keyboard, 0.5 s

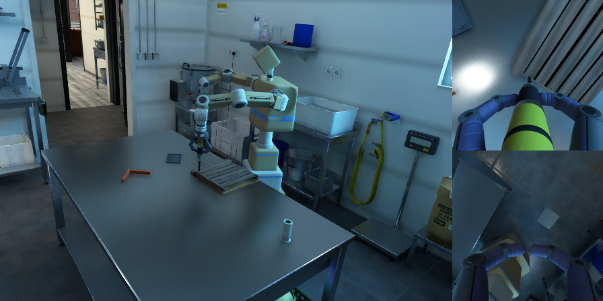R -151 803 2717, -1 100 0, 34 0 94, 6, tips 0 -12 131, 0 11 131. L -101 733 1778, -1 100 9, 97 3 -24, 24, tips 0 22 130, 0 -19 130. Base. Camera 894, 3 37 93, 100 -7 0

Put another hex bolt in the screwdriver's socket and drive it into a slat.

R> x1 L> d7 r33 w13 q27 x15
